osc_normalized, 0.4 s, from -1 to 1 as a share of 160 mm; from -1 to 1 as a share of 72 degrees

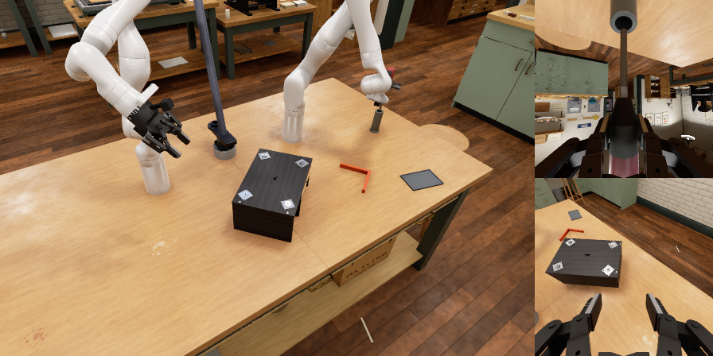R 330 -294 362, 50 50 -70, 71 -71 0, 61. L 222 716 255, -44 82 -38, -88 -47 0, 35. Camera 1112 -519 932, -62 42 -66, 54 84 2

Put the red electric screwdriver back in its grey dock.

[0.000, 0.000, 0.000, 0.000, 0.000, 0.000, -0.42, 0.001, 0.000, -0.322, 0.000, 0.000, 0.000, 0.40]
